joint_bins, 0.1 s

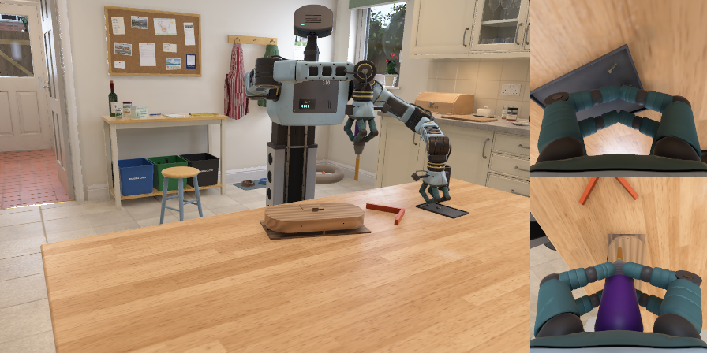R joints 101 15 -95 73 100 -91 62, 532 -40 1014, 1 -1 -100, 100 -9 1, 6, tips 19 -10 108, 19 12 108, -19 14 109, -19 -13 108. L joints 41 53 -56 90 59 -83 23, 480 322 768, 1 5 -100, -99 14 0, 0, tips 19 6 108, 19 -6 108, -19 -6 108, -19 6 108. Torso joints 685. Base. Camera 1640 -727 1228, -92 31 -25, 32 95 2

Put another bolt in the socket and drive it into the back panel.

128 128 128 128 128 128 128 0 128 128 128 128 128 128 128 128 128 128 128 128 128 128 128 129 129 127 128 18 128 128 128 128 128 128 128 128 128 128 128 128 128 128 128 128
